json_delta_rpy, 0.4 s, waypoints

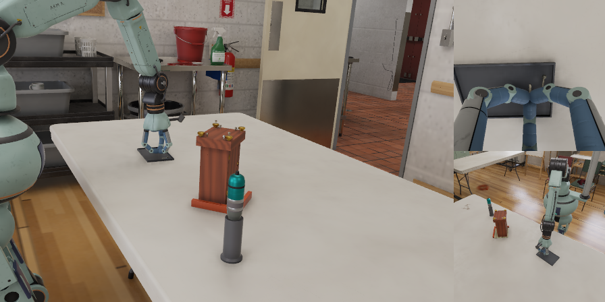R 515 162 19, 9 -1 -100, -60 -80 -5, 0, tips 0 -8 132, 8 4 133, -6 4 132. Base. Camera -50 -1214 494, 50 81 -29, 86 -51 6

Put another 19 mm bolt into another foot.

{"arm": {"position": {"x": 0.0, "y": 0.0, "z": 4.0}, "rotation": {"roll": 0.1, "pitch": 0.5, "yaw": -0.7}, "thumb": {"thumb_x": 0.0, "thumb_y": 3.7, "thumb_z": -2.2}, "index": {"index_x": -6.1, "index_y": -3.0, "index_z": -4.4}, "middle": {"middle_x": 5.0, "middle_y": -5.0, "middle_z": -5.0}}, "base": {"forward": 0.1, "left": 0.2, "turn_left": 0.0}}
